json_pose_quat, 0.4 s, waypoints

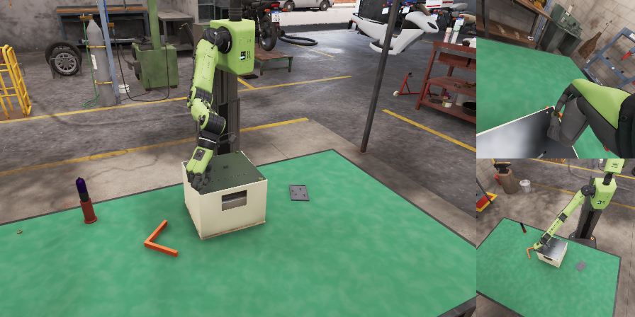R 583 -588 210, 0 0 -100, 37 -93 0, 4, tips 18 32 107, 18 59 108, 7 44 68, -10 41 60. Base. Camera 1357 -1085 846, -66 56 -49, 64 76 1
{"arm": {"position": [0.583, -0.588, 0.210], "rotation": [0.000, -0.982, -0.186, 0.000], "gripper": 0.004, "thumb": [0.018, 0.032, 0.107], "index": [0.018, 0.059, 0.108], "middle": [0.007, 0.044, 0.068], "ring": [-0.010, 0.041, 0.060]}, "base": [0.000, 0.000, 0.000]}

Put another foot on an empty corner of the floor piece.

{"arm": {"position": [0.588, -0.589, 0.208], "rotation": [0.001, -0.980, -0.199, 0.001], "gripper": 0.001, "thumb": [0.018, 0.033, 0.106], "index": [0.019, 0.056, 0.106], "middle": [0.007, 0.044, 0.069], "ring": [-0.010, 0.042, 0.061]}}
